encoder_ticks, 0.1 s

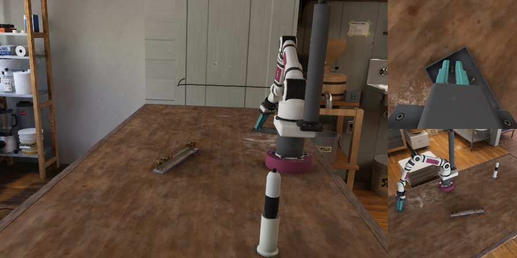R joints 91 54 92 57 22 -100, 68 -538 18, 29 -40 -87, -81 -59 0, 12. Camera 251 1308 470, 8 -96 -25, -100 -9 2
3078,2657,3100,2693,2298,914,12

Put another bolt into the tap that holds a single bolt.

3069,2659,3069,2511,2319,1093,12
